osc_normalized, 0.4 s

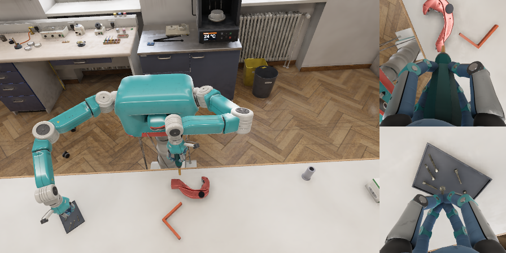R 520 -452 828, 0 1 -100, -94 -35 0, 0, tips 0 -6 123, 7 0 122, 0 7 123, -7 0 123. L 385 124 1088, 0 0 -100, 86 51 0, 25, tips 0 20 123, 19 0 123, 0 -19 123, -20 0 123. Base. Camera 956 196 1930, -67 -1 -74, 2 100 -4

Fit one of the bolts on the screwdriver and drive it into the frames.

[-0.118, 0.402, 0.157, 0.326, -0.137, 0.383, 1.00, 0.000, 0.023, -0.015, -0.034, 0.000, -0.021, 0.000, -0.030, -0.026, 0.030, 0.000, -0.026, 0.000, 0.000, 0.000, 0.000, 0.000, 0.000, 0.84, 0.000, 0.000, 0.000, 0.000, 0.000, 0.000, 0.000, 0.000, 0.000, 0.000, 0.000, 0.000, 0.000, 0.000, 0.000]
